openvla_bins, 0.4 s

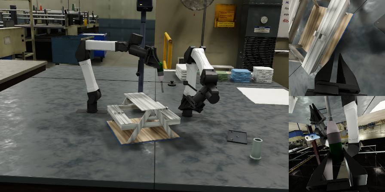R 87 -168 1631, 92 34 -19, 29 -25 92, 35. L 201 66 1560, -65 72 26, 65 35 67, 14. Camera 589, 3 -96 -27

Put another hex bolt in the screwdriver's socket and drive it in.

128 128 128 128 128 128 86 187 152 112 168 44 79 48
